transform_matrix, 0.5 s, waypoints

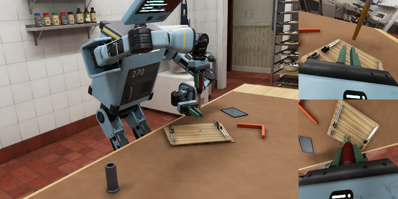R 471 -7 1017, 0 0 -100, -10 -100 0, 30. L 461 3 853, 91 -37 -19, -37 -93 5, 13. Base. Camera 1174 -1158 1352, -64 71 -29, 75 65 -6
right matrix: 0.995 -0.096 0.005 0.471 -0.096 -0.995 0.004 -0.007 0.004 -0.005 -1.000 1.017; gripper: 0.030
left matrix: 0.192 -0.371 0.909 0.461 -0.022 -0.927 -0.374 0.003 0.981 0.052 -0.186 0.853; gripper: 0.013
base: 0.000 0.000 0.000

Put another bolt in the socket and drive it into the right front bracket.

right matrix: 0.924 0.382 0.004 0.473 0.382 -0.924 0.010 -0.095 0.008 -0.007 -1.000 1.024; gripper: 0.000
left matrix: 0.621 -0.363 0.695 0.465 0.189 -0.791 -0.582 -0.008 0.761 0.493 -0.423 0.854; gripper: 0.008
